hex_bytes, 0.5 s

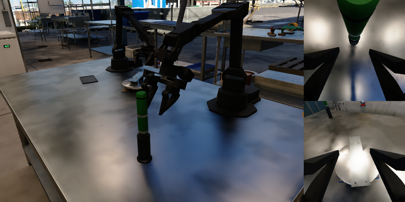R -70 301 1222, -29 47 -83, -94 1 34, 62. L 2 279 589, -29 93 -24, -64 0 77, 60. Camera 438, -1 40 92, 100 3 0

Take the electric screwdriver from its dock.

7FF7FB8018008008000F485A7F682180080080017F
